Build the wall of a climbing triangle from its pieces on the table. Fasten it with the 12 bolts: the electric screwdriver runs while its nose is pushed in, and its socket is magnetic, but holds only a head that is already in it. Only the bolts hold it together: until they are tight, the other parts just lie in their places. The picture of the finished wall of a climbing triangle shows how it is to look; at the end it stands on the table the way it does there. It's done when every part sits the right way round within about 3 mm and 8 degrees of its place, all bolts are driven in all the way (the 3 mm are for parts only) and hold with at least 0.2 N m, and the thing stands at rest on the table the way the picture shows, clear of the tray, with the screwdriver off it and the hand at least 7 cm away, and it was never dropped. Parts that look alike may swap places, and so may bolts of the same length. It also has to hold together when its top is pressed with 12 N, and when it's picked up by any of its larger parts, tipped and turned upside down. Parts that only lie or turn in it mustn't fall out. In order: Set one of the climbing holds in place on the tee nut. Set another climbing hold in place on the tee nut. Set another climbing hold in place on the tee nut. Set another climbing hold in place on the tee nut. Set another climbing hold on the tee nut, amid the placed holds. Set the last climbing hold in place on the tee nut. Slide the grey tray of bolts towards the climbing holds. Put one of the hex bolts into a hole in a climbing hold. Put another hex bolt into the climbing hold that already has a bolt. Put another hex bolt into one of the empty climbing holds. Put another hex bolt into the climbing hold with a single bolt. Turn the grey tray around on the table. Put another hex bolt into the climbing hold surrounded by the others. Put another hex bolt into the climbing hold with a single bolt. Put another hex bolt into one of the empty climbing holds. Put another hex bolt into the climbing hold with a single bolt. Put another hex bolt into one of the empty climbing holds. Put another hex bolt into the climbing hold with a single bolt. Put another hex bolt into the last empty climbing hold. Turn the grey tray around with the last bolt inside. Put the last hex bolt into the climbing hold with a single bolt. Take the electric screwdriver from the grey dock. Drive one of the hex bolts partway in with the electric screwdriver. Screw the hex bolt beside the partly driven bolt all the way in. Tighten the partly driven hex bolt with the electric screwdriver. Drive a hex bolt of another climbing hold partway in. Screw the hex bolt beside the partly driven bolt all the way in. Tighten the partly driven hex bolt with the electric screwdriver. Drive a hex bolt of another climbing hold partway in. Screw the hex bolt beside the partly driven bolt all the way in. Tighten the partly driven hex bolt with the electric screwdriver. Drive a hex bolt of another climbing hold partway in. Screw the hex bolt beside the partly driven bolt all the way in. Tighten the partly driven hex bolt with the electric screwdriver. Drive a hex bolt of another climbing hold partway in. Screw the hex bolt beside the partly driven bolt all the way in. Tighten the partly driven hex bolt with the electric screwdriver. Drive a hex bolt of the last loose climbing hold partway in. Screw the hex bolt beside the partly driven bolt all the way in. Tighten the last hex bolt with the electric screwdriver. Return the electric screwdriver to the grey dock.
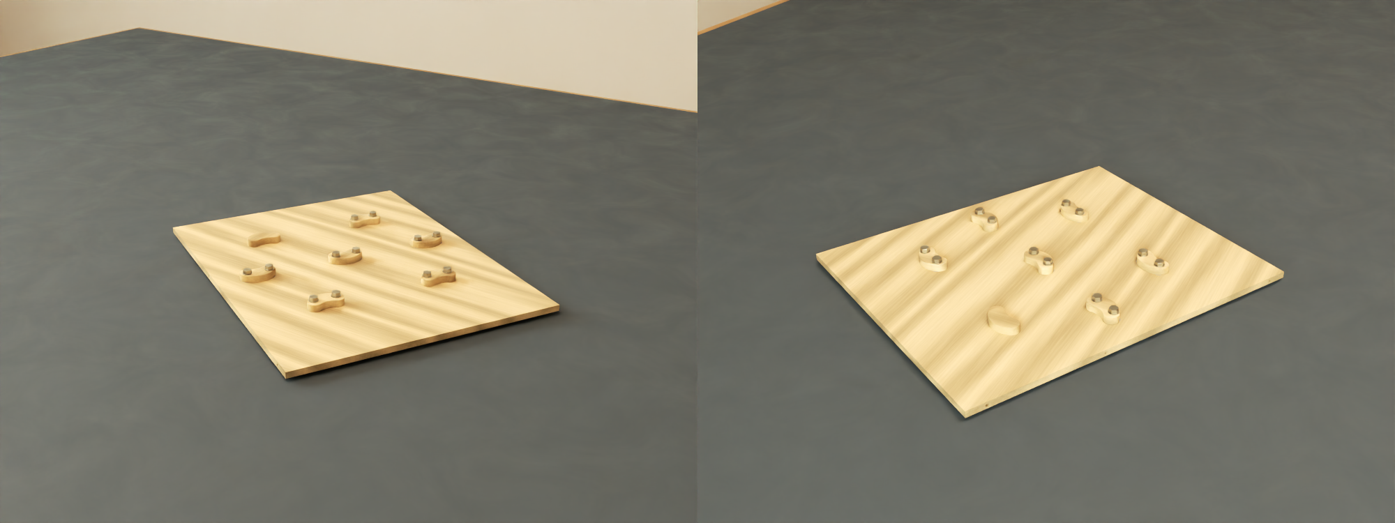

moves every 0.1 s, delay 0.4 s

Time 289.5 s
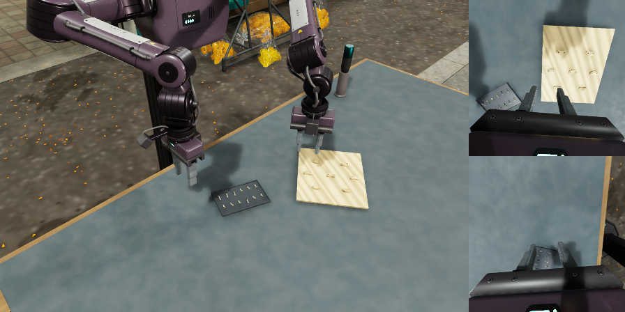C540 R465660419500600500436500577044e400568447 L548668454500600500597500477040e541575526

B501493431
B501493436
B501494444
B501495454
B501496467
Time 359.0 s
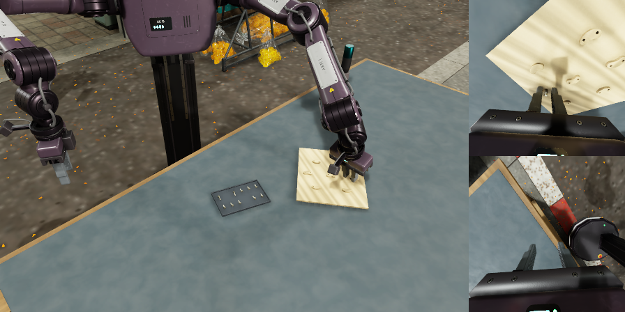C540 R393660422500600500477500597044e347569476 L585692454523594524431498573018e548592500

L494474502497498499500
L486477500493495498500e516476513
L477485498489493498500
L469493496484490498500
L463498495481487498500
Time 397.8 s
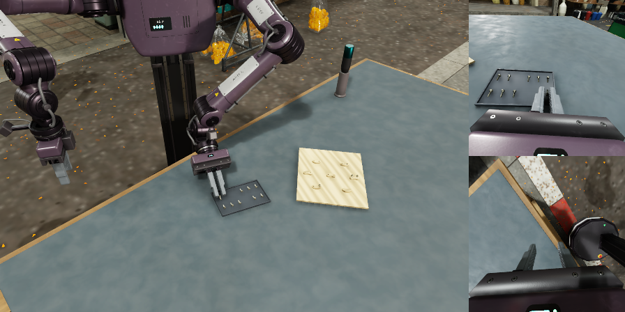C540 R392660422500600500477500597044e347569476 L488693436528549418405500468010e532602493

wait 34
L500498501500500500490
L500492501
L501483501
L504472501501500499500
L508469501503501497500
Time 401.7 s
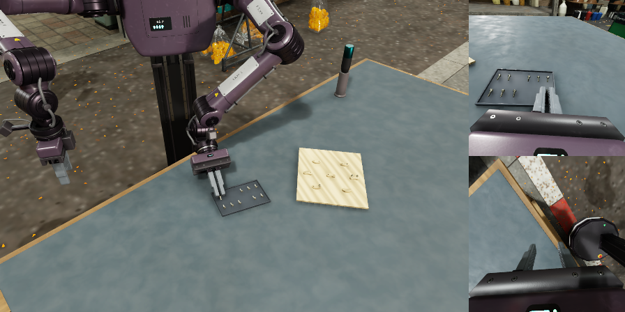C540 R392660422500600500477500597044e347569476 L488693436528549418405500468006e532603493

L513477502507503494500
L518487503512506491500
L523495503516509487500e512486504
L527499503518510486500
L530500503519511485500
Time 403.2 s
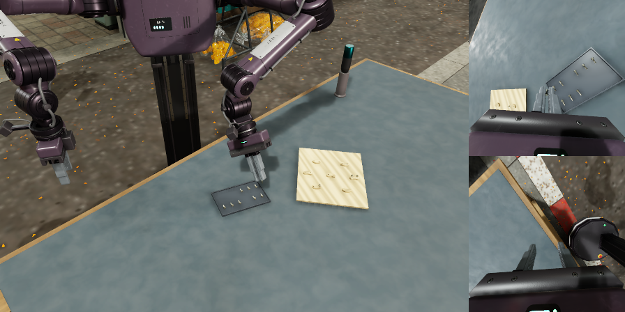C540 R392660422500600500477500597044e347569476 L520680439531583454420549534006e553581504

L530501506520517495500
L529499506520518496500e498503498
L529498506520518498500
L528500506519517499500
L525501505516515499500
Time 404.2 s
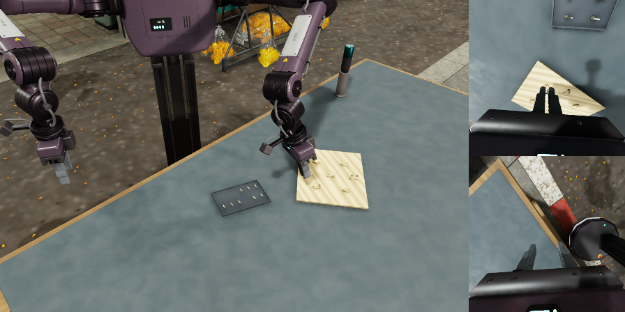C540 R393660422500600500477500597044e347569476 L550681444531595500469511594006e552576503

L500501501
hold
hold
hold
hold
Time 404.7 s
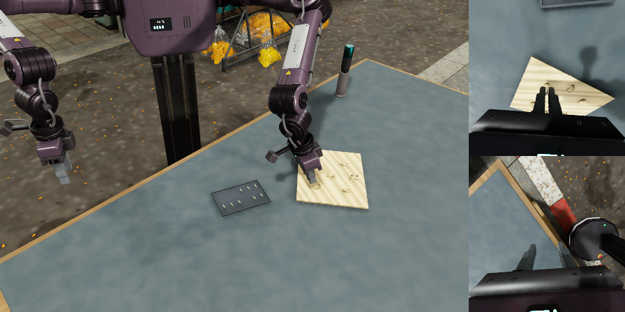C540 R392660422500600500477500597044e347569476 L554686445532595506477502597006e549580500

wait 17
L501501501
L502503501
L502505501
L501507501
L501506501
L501504501
L500502501
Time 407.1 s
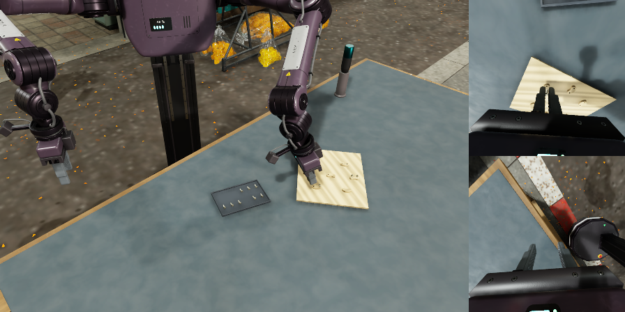C540 R392660422500600500477500597044e347569476 L554688445532595506477502597006e548581500

L499502501
hold
hold
hold
hold
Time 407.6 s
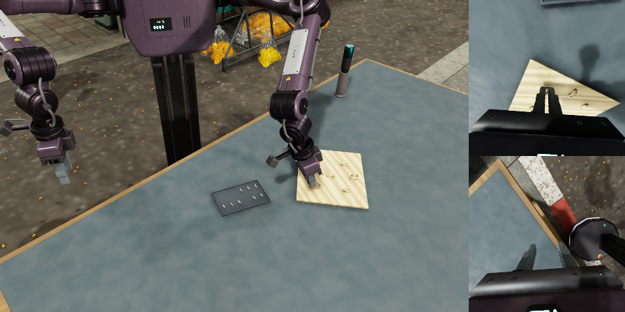C540 R392660422500600500477500597044e347569476 L555690444532595506477502597006e548582500

hold
hold
hold
hold
hold
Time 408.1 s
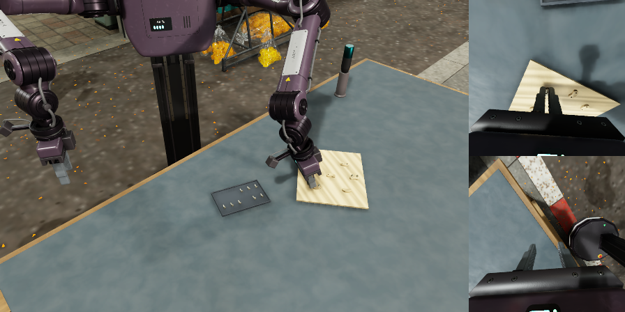C540 R392660422500600500477500597044e347569476 L554690444532595506477502597006e548583500

hold
L500501502
hold
L501501501
L501502501
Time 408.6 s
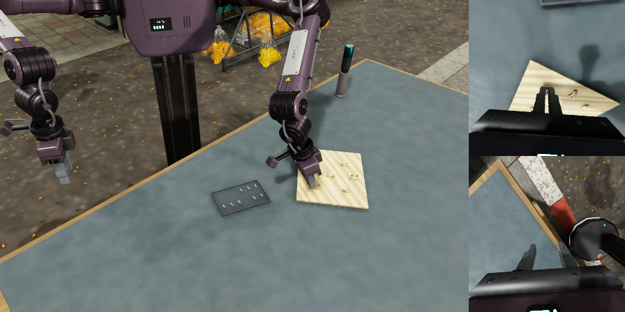C540 R392660422500600500477500597044e347569476 L554690444532595506477502597006e548583500

hold
L500501501
L500501501
hold
hold
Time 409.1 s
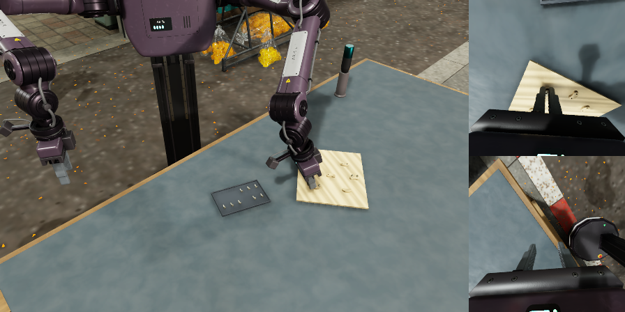C540 R392660422500600500477500597044e347569476 L555692444532595506477502597006e547583499

hold
hold
hold
hold
hold
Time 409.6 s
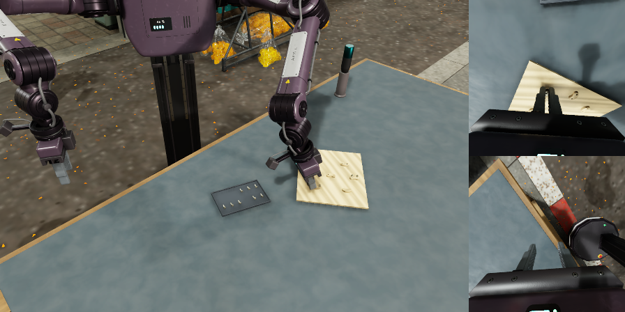C540 R392660422500600500477500597044e347569476 L555692444532594506477502597006e547583499

hold
hold
hold
hold
hold
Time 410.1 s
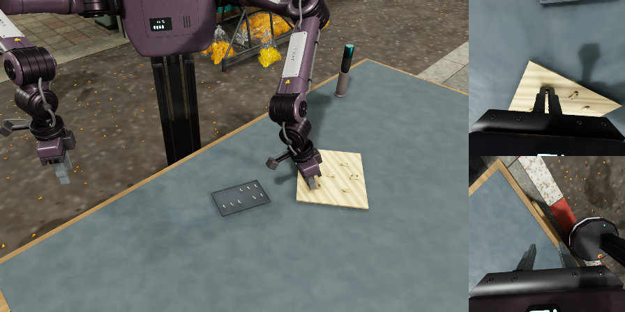C540 R392660422500600500477500597044e347569476 L555692444532594506477502597006e547583499

hold
hold
hold
hold
hold
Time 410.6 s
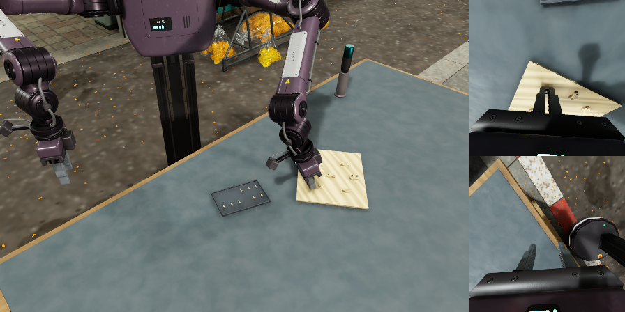C540 R392660422500600500477500597044e347569476 L555692444532594506477502597006e547584499

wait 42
L500500501499500501515
L500500501500500501507
L500500501500500500500
hold
hold
hold
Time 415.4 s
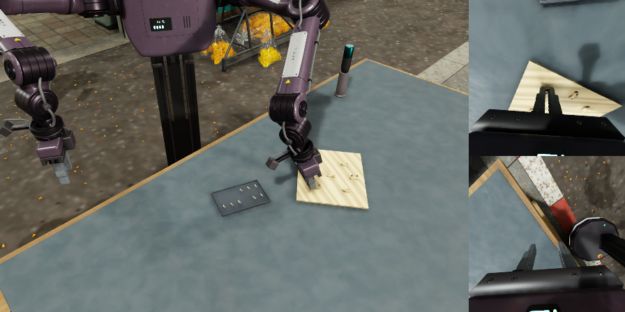C540 R392660422500600500477500597044e347569476 L555692444532595506477502597006e548583499

hold
L501496501
L501490501
L498482501
L494475500500500501540
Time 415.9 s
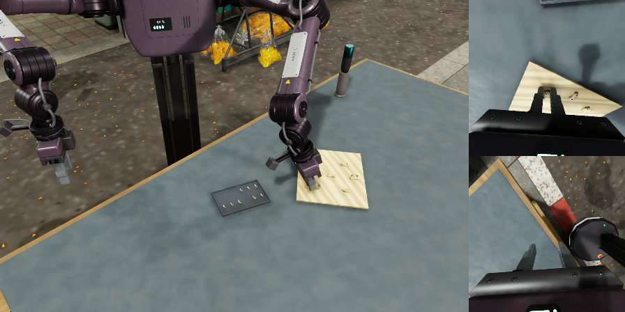C540 R392660422500600500477500597044e347569476 L555692444532595506477502597013e547584499

L485476498499499503540
L474483497498498505540
L463491496498497507540
L455497494498496508540
L451500493498496509540
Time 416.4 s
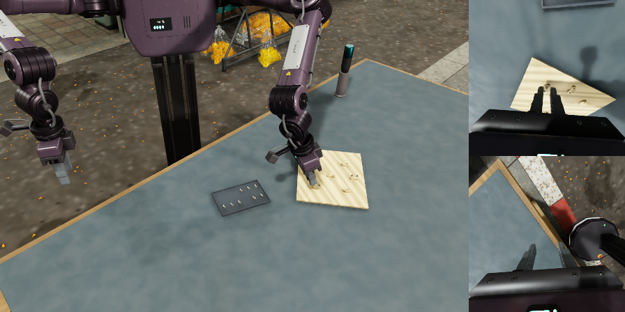C540 R393660422500600500477500597044e347569476 L554685444531595506477502597013e549579501

L449500495498496509540
L448499495497496509540
L447500494497496509540
L453504495498497509529
L463510496499497508500
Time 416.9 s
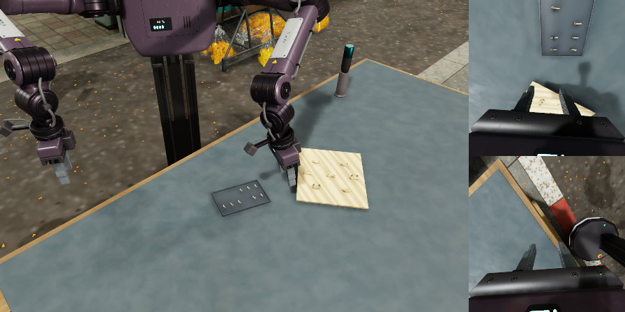C540 R392660422500600500477500597044e347569476 L530680440517599503470502595060e545579498

L475516498499498505500
L487520499499499503500
L495519500
L500515501
L501508501
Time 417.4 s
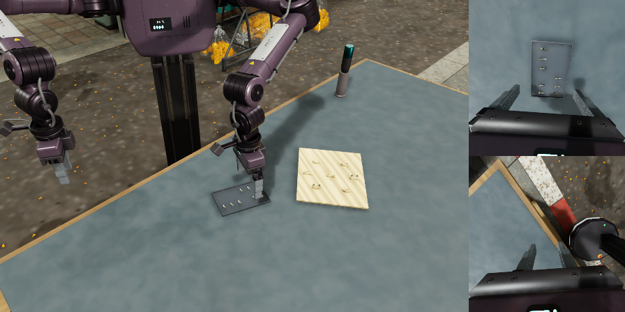C540 R392660422500600500477500597044e347569476 L505684437502600500463500593110e539584494

L501503501
hold
hold
hold
hold
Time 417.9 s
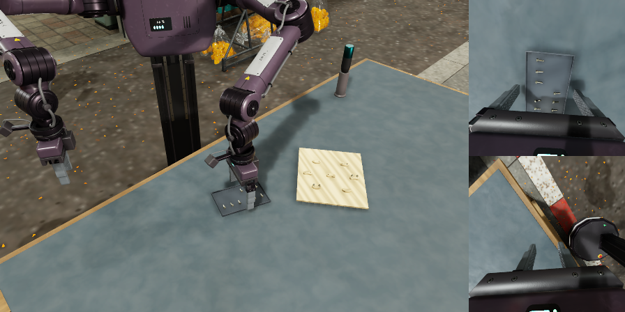C540 R392660422500600500477500597044e347569476 L503692436500600500463500593110e538588493

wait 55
L500500502
L500503502
L500505502
L500506501
L500506501
L500505501
L500503501
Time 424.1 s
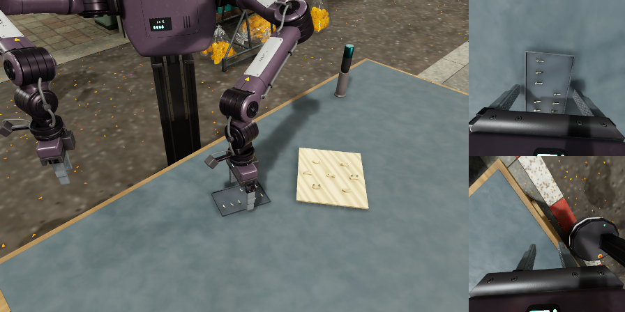C540 R392660422500600500477500597044e347569476 L503693437500600500463500593110e537589493

L500501502
hold
L500499501500500500460
L500499501500500500460
L501499502500500500460
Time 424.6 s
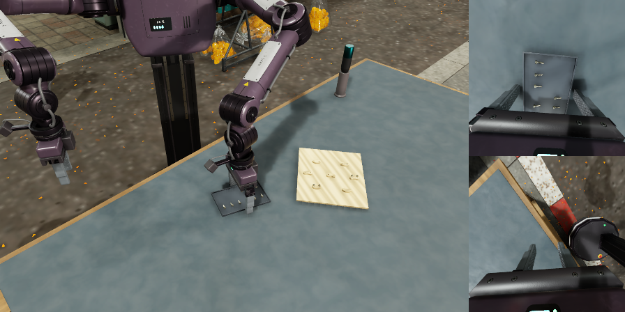C540 R392660422500600500477500597044e347569476 L502695436500600500463500593110e536590493

hold
L501499501
L500500502500500500460
L500500501500500500490
L500500501500500500490
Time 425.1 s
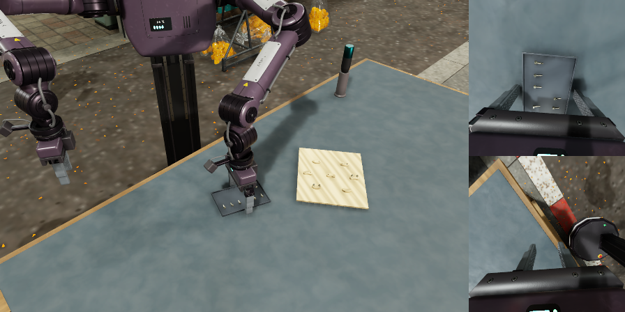C540 R392660422500600500477500597044e347569476 L502696436500600500463500593102e536590493

L500500501500500500490
hold
hold
hold
hold
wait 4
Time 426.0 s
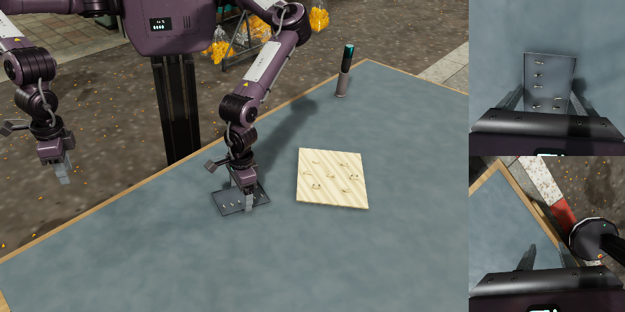C540 R392660422500600500477500597044e347569476 L502695436500600500463500593096e536591493

hold
hold
hold
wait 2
L500499501
L500496501500499501500
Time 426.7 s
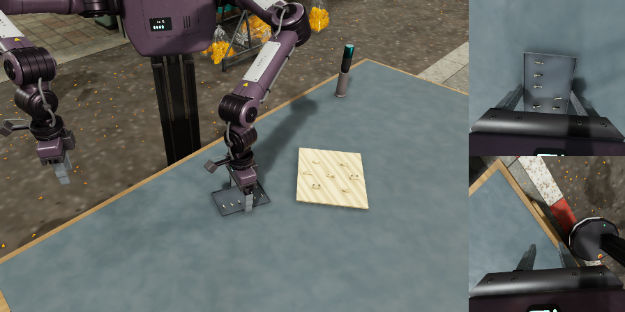C540 R392660422500600500477500597044e347569476 L502696436501600500463500593096e536591493

L499494501500497501500
L500494501500493501500
L501494501499489500500
L500495501499484500500
L500493501500479500500
L501494501500476500500
L501495500500475500500
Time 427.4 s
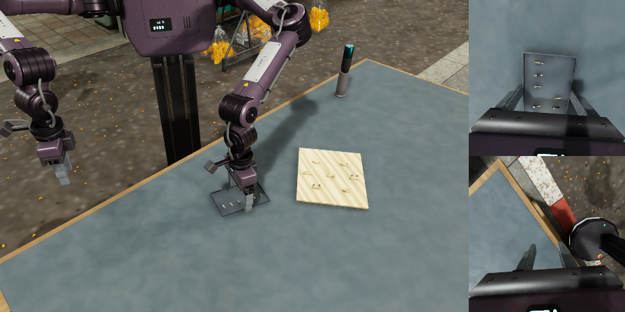C540 R392660421500600500477500597044e346569476 L502695436500600501458499591096e536591493

L501496501500475500500
L500496501499474500500
L500497503500474500500
L501497503500475500500
L500496501500475500500
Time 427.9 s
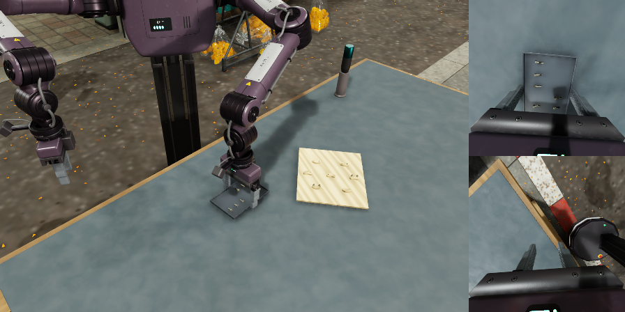C540 R392660422500600500477500597044e346569476 L502694436500600501426500567096e537593494

L500496501500474500500
L500496501500474500500
L501496501499474500500
L501497502500474500500
L501497502500474500500
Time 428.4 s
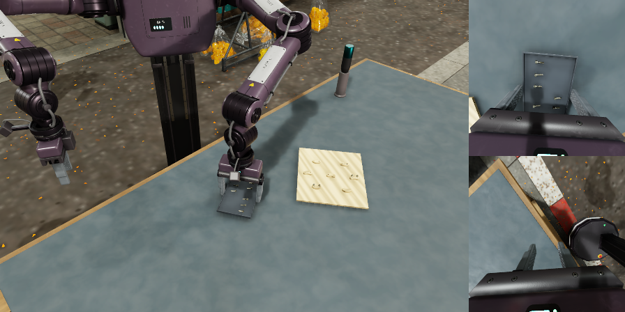C540 R392660422500600500477500597044e346569476 L502694436500600500403500523096e538597495

L500497501500474500500
L500497502500475500500
L500496502500475500500
L500496501500474500500
L500497501500474500500
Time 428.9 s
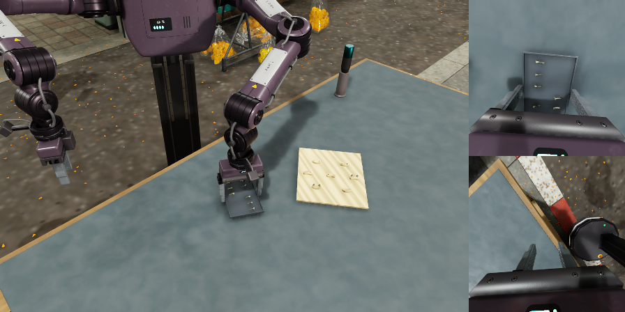C540 R392660422500600500477500597044e346569476 L502694436500600500404500472096e538600496

L500497502500474500500
L501496502500474500500e497502499
L501497502500474500500e497497497
L500496501499475500500
L500496501499475500500e496500498
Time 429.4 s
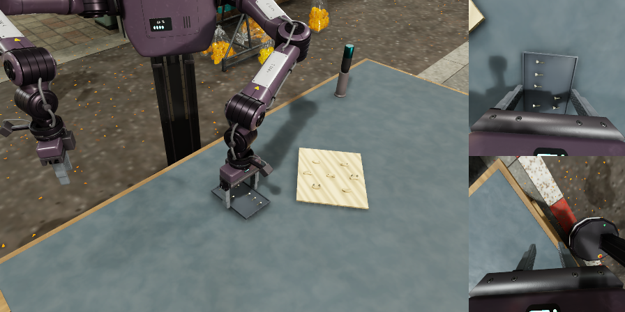C540 R392660422500600500477500597044e346569476 L502694436500600501433500426096e538604497

L501497501500474500500
L500497501500474500500e496498497
L500496502500474500500e498497496
L501495502500475500500
L501496503500478500500
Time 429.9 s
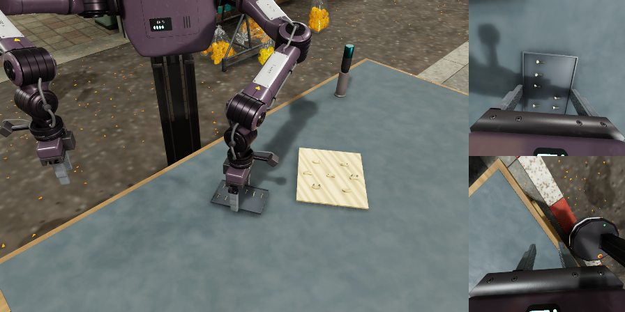C540 R392660422500600500477500597044e346569476 L502694436500600500473500404096e538604497

L500496502500481500500e497497498
L500496502500486500500e496494496
L500497501500490500500
L500501502500495500500
L500502501499498500500
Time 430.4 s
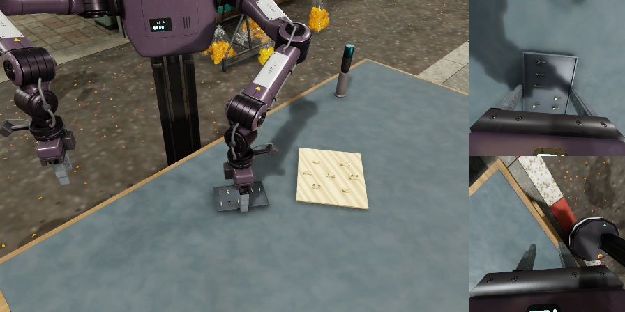C540 R392660422500600500477500597044e346569476 L502694436500600501521501402096e538604497

hold
hold
hold
L501497502500500500500
hold
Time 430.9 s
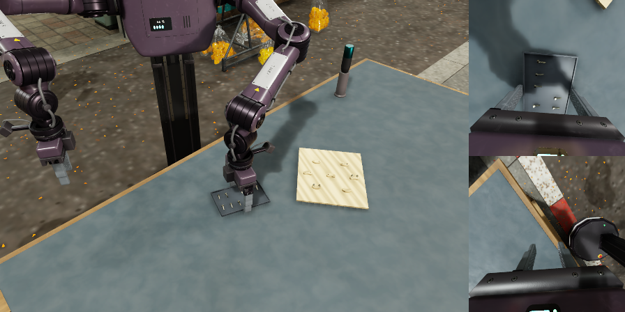C540 R392660422500600500477500597044e346569476 L502696436500600500537500407096e538604497

hold
hold
hold
hold
hold
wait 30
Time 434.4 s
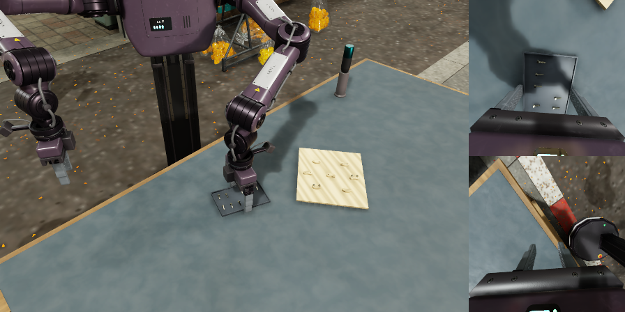C540 R392660422500600500477500597044e347569476 L502696436500600500537500407096e538604497

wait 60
L500500501500500500514
hold
hold
hold
hold
hold
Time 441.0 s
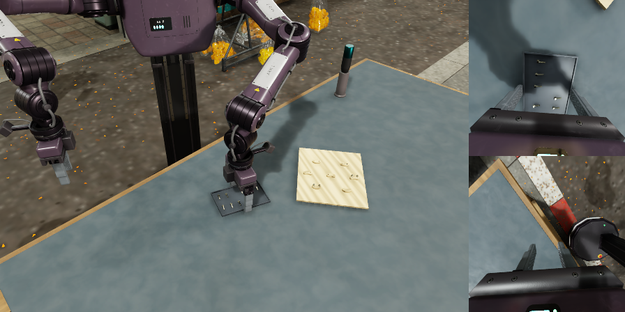C540 R392660422500600500477500597044e347569476 L502696436500600500537500407096e538604497

L501498502
L501492503e500494498
L501484502e502486497
L501473502e505477497
L501466503499502500500e506471497
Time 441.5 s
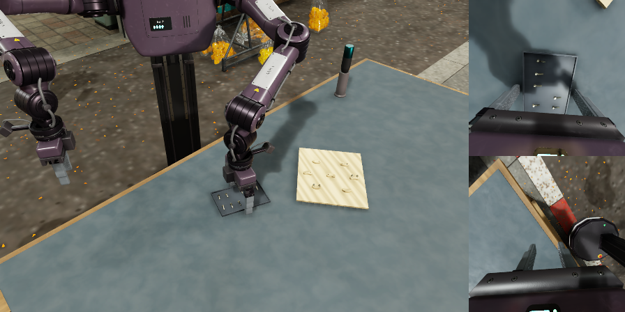C540 R392660422500600500477500597044e347569476 L502696436500600500537500407110e538604496

L501472502497506499500e506473499
L500483501494510497460e505479500
Re504499497 L500492499492516495460
L501497497490520494460
L500500497489521492460
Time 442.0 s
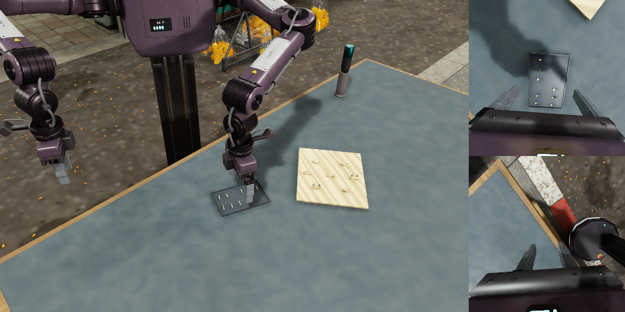C540 R392660422500600500477500597044e347569476 L502683437500600499535499406110e541594496

L500500498488522490460
L500498496489522489460
L500499497490522489460
L500499497490522488460
L501498497490521486465
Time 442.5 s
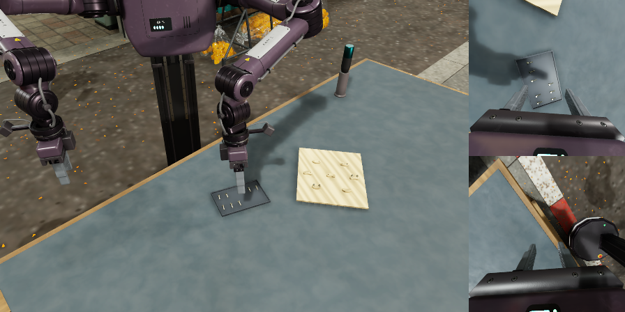C540 R392660422500600500477500597044e347569476 L502681435509598480500480402070e545586497

L500498497490520485500
L499498498491520484500
L500498498492519483500
L501497498492518482500
L500497498492518481500e485493491
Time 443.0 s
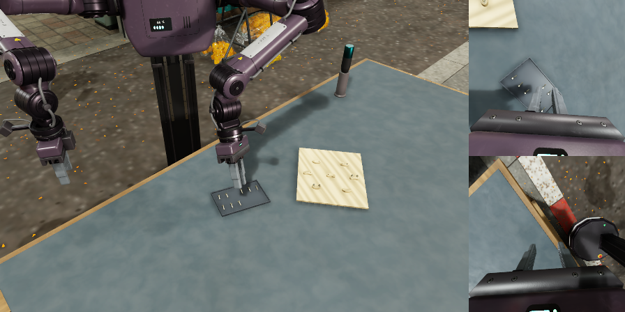C540 R392660422500600500477500597044e347569476 L502680433518588456455468417014e546583498

L499498498492517481500
L500498498493515481500e489505494
L501500499495512483500e493511496
L501506500496509486500e493513496
L500512501496507489500e493516497
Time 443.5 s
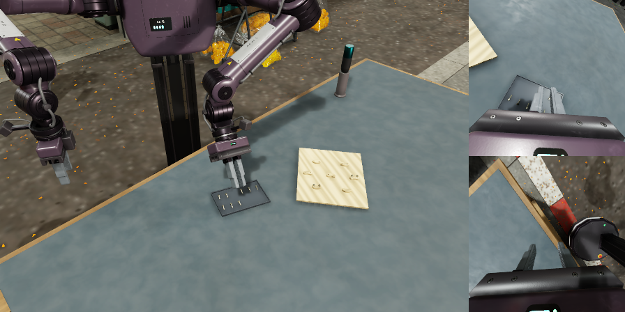C540 R392660422500600500477500597044e347569476 L502679431526572436420479444013e541580495

L500518501498504494500
L500521501499501498500
L500517500
L500513501e497510499
L500507501
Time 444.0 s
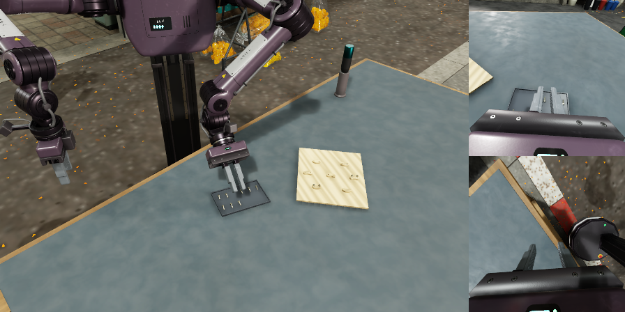C540 R392660422500600500477500597044e347568476 L501683430531558425408499462013e536585492

hold
hold
hold
hold
hold
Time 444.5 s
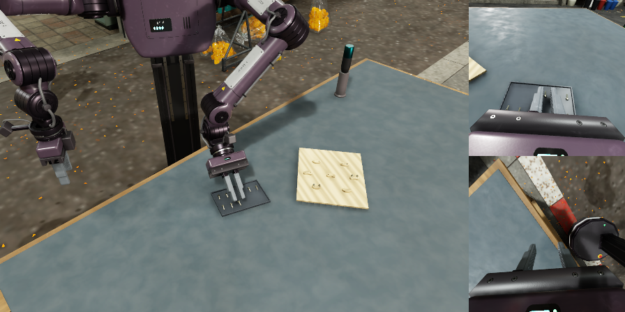C540 R392660422500600500477500597044e347569476 L501691430531557424407500462013e533591491

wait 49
L501501502500499500500
L501504502500498500500
L502505502500497500500
L502505502500497499500
L502503502
hold
hold
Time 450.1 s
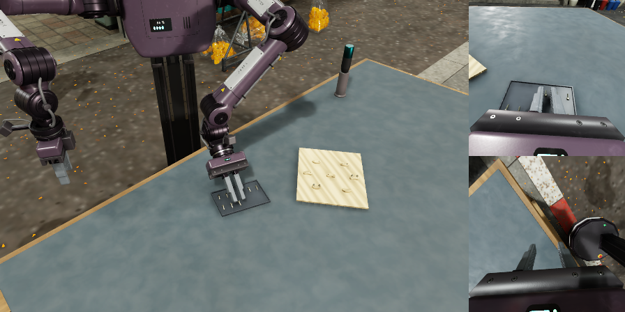C540 R392660422500600500477500597044e347569476 L501692430532558425408500460013e533592492

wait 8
L500500502501500500497
L500500502501500500497
L500501501500500500497
L501500501500500500506
L501501502500500501506
